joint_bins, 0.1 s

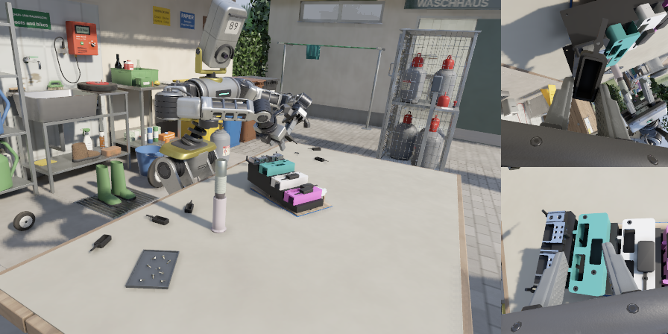R joints 93 58 -93 100 -50 61 -47, 451 -138 204, -1 72 -69, 98 -13 -15, 40. L joints 62 59 -60 117 -66 59 97, 386 85 198, -1 -80 -60, 76 -39 51, 25. Torso joints 349. Base. Camera 960 -1260 526, -46 83 -32, 86 50 7

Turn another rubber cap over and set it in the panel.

115 137 138 133 148 122 106 92 125 123 129 129 133 115 142 34 128 128 128 128
